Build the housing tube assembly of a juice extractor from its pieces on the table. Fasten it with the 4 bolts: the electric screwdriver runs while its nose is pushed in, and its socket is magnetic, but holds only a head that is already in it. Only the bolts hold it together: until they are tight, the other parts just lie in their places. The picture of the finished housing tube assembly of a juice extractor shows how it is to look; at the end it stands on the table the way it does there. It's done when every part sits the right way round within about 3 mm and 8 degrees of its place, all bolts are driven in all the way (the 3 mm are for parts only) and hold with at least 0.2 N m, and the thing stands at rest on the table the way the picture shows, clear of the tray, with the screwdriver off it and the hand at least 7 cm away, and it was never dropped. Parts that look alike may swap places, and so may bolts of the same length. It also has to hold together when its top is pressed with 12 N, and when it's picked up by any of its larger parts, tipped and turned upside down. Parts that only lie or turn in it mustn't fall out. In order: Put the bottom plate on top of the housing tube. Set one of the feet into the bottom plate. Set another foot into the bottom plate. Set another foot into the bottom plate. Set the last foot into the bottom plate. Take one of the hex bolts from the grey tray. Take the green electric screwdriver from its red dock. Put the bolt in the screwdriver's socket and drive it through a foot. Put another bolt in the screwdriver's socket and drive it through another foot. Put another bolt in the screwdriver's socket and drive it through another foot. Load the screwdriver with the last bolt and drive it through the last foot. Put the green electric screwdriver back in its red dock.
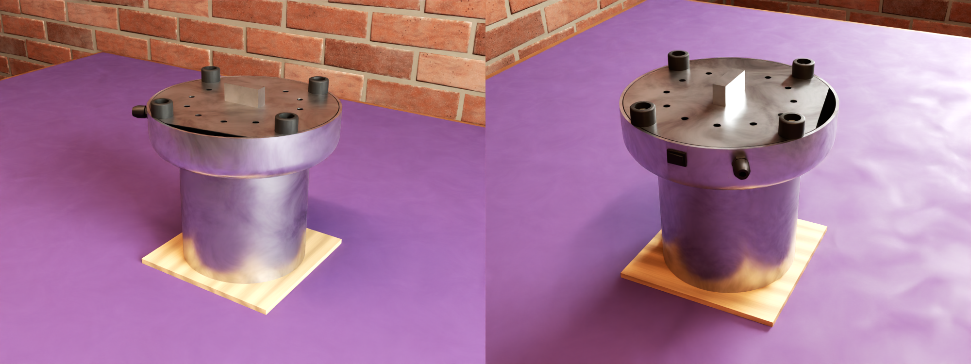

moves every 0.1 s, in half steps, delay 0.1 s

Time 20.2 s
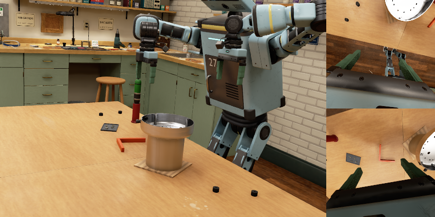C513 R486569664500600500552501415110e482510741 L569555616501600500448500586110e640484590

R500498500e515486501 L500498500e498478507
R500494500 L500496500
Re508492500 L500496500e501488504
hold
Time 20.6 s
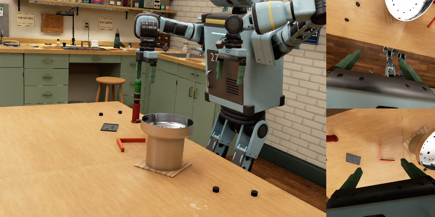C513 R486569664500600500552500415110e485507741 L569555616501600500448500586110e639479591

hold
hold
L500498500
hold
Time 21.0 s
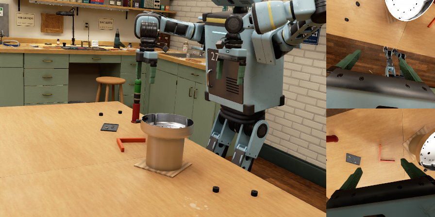C513 R487569664500600501552500415110e486507740 L570555616501600500448500586110e639479592

hold
R500498500
hold
hold
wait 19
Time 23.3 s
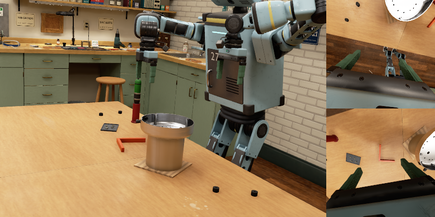C513 R486568664500600500552500415110e486506740 L570555616500600500448500586110e639479592

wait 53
B504504500
B509510500
B515516500
B521522500
B526527500
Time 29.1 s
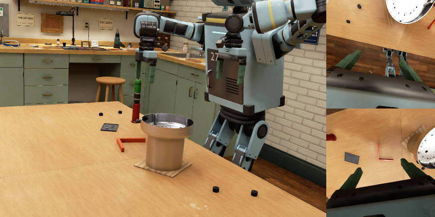C513 R485568659500600500552500415110e485506736 L569555611500600500448500586110e638478587

B529530500
B531532500
B533534500
B534536501
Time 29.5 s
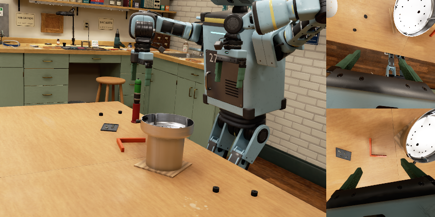C513 R482568642500600500552500415110e481506718 L565555594500600500448500586110e634479570

B533535501
B531533500
B529531500
B526527500
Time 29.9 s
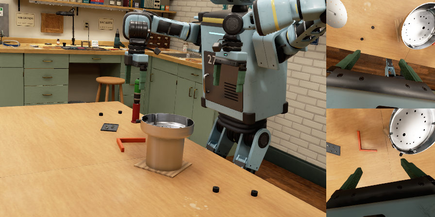C513 R477569621500600500553501415110e477506698 L560555573500600500448500585110e630479549

B522523500
B517517500
B511512500
B505506500
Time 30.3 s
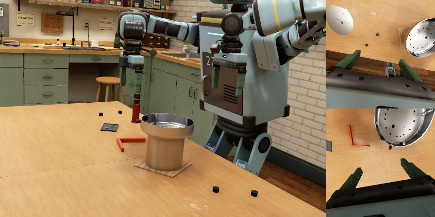C513 R474569607500600501553501415110e473506684 L557555559500600500448500585110e627479535

hold
hold
hold
hold
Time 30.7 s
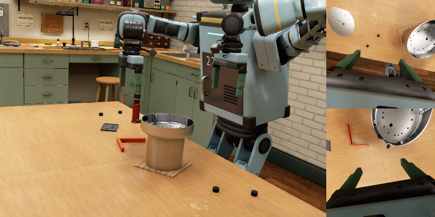C513 R474568605500600500553500415110e473506682 L557555557500600500448500585110e627479534

hold
hold
hold
hold
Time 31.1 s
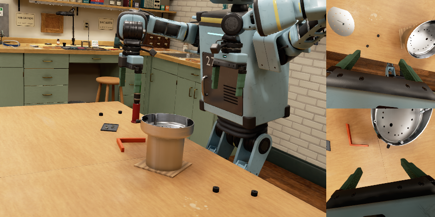C513 R474568605500600500553500415110e473506682 L557555557500600500448500586110e627479534

hold
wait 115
L501500494500498500500
L501500485500494502500
L500498475499488504500e515504501
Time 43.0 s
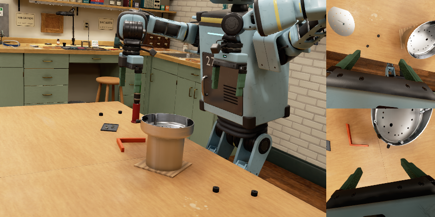C513 R474568605500600500553500415110e473506682 L557555556500600500447500585110e627479533

L500498465499484504500
L501498454499480504500e523504503
L503504446499476504500e527510502
L506502439498472507500e533514502
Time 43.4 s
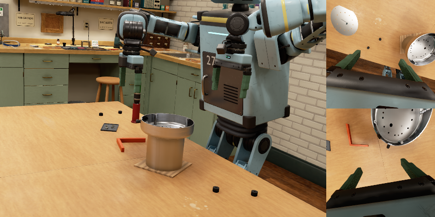C513 R474569605500600500553500415110e474506682 L557555548497600500436499577110e631480534

L510502432498468509500e539518501
L516506424500466508500e540520503
L523512418502464508500e540524503
L527522417502462508500e539532499
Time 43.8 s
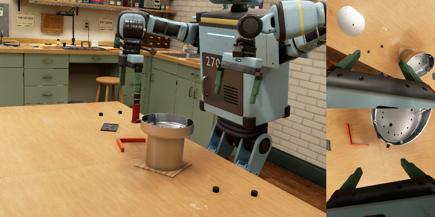C513 R474568605500600500553500415110e473506682 L560556533491600498420494560110e639484534

L529518417500462508500
L538532419501462506500e535536500
L543544422503462505500
L541546424503462505500
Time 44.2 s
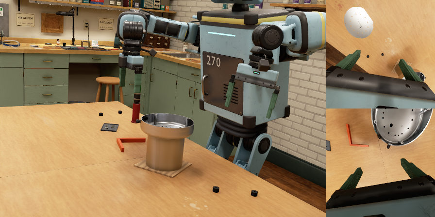C513 R474569605500600500553500415110e474506682 L567562515487599497407488534110e648492534

L543554430505462503500e522546499
L544560438506464501500e518550498
L542568444506466501500e514552497
L538570452506470499500e509550496
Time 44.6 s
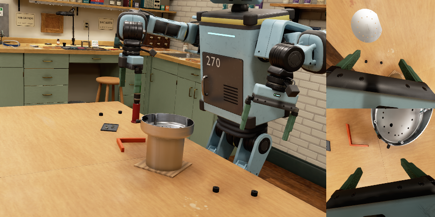C513 R474569605500600500553500415110e473507682 L577574500485599498401485507110e653503533

Re498500500 L536574460505472497500e503552495
L531578468505474495500
L524578473505478495500
L521566476503482495500
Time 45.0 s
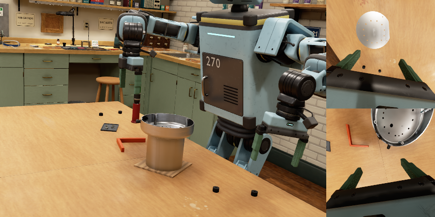C513 R474569605500600501553501415110e473507682 L584591492488599500402488486110e654514532

L519568485504484493500
L516564488502486491500e484540494
Re500500500 L511556487500488492500e482530494
L506550490501490494500
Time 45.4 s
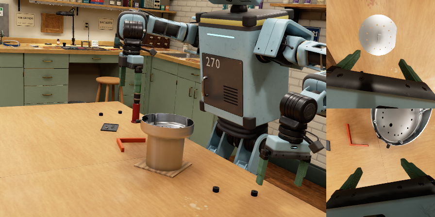C513 R474568605500600500553500415110e473506682 L587603489492600501403493475110e651523531

L503544487498492492500
L508558498502494489500e475526492
L504532493501494494500
L501518494499496496500
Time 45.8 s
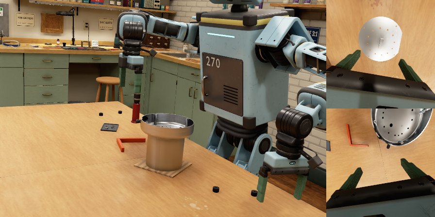C513 R474569605500600500553500415110e473507682 L589614487498600501405498469110e647528529

L504516499499498496500
L502514500
hold
hold
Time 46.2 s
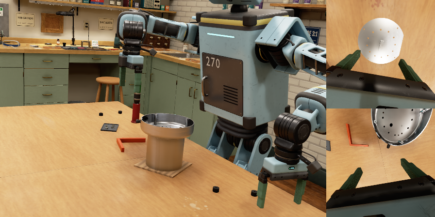C513 R474568605500600500553500415110e473506682 L589617486500600500406500467110e645530529

hold
hold
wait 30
L502502500500500500460
L501510498500500500460
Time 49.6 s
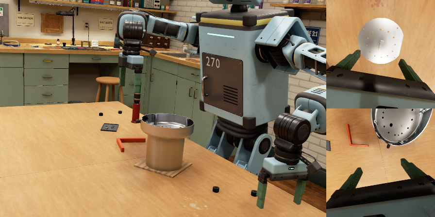C513 R474568605500600500553500415110e473506682 L589617486500600500405500467110e645530529

L501520496500500500460
L502540493500500500460
L502556491500500500460
L502564493500500498473
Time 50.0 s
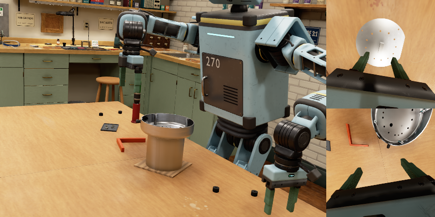C513 R474568605500600500553500415110e473506682 L589623485500600501406500467055e643533529

L502564493
L501556496e475524500
L502544500
L500528500
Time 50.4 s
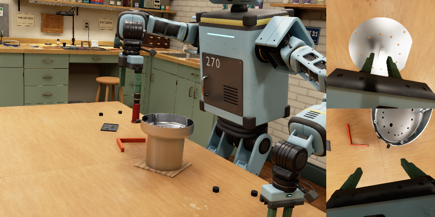C513 R474568605500600500553500415110e473506682 L590636484501600500406501467036e638540529

L500522502
L500510500
hold
hold
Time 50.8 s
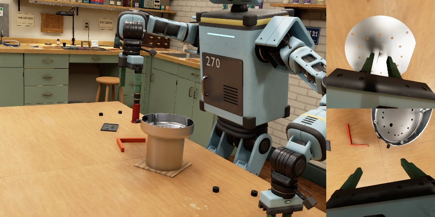C513 R474568605500600500553500415110e473506682 L590640484501600500406501467036e636542529

L500500500500500500464
hold
hold
hold
hold
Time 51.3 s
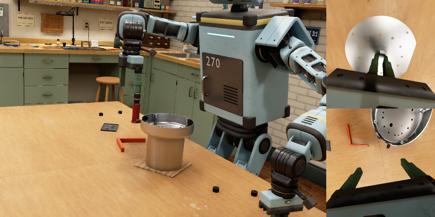C513 R474568605500600500553500415110e473506682 L590640484501600500405501467013e636542529

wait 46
L500500500500500500500
hold
hold
hold
hold
hold
hold
hold
hold
hold
hold
hold
hold
hold
hold
hold
hold
hold
hold
hold
hold
hold
hold
hold
hold
R498504509500502500500 L500494500
R493508522500504498500 L500484500
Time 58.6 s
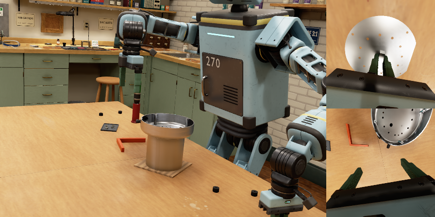C513 R474568605500600500552500415110e473506682 L590640484500600500405500468012e636542529

R489512538500508498500 L494466508502498501500
R486514551498510499460 L487450522504496501500
R484520568497516497460 L476442539506492501500
R480524585499520494460 L466440554509490502500
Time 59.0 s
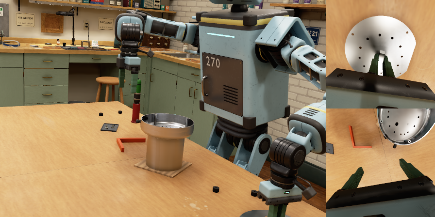C513 R471571614501600499547499412096e470507690 L588632487500600502406501465012e639539528

R476526594499524494460 L458442564511488503500
R472526597499528494466 L457446568513486501500
R473528599498530492500e498510601 L455448571513486501500
R473528599496530493500 L455450571511486502500
